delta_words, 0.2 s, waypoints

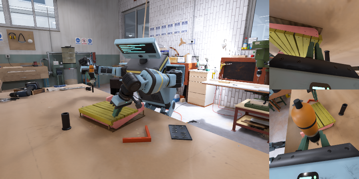R -324 167 1160, 48 57 -67, -81 -1 -58, 35. L -101 299 751, -41 86 30, -64 -3 -77, 6. Base. Camera 1153, 0 22 98, 100 0 0

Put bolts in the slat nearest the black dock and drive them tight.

R up 1 tipaway 0 close 35 L right 0 close 6
